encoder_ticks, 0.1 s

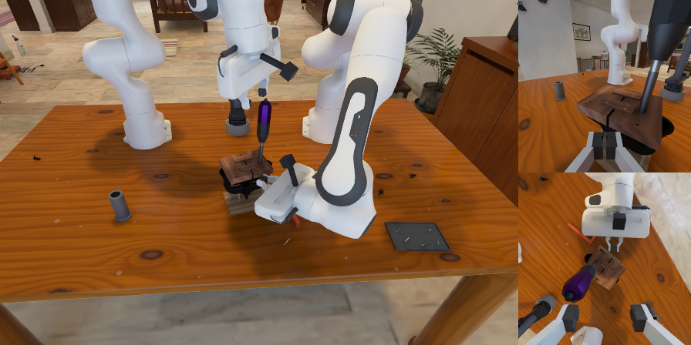R joints 22 -1 22 117 5 57 -13, 465 43 365, 4 12 -99, 81 -58 -4, 56. L joints 1 44 11 105 62 98 31, 507 65 145, -61 -79 -1, -79 61 0, 3. Camera 1118 3 669, -78 6 -63, 7 100 1
2299,2036,2295,3375,2100,2701,1904,56,2064,2552,2173,3240,2749,3168,2402,3

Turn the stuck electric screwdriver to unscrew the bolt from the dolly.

2299,2036,2295,3375,2100,2701,1904,56,2047,2535,2163,3274,2751,3166,2383,43
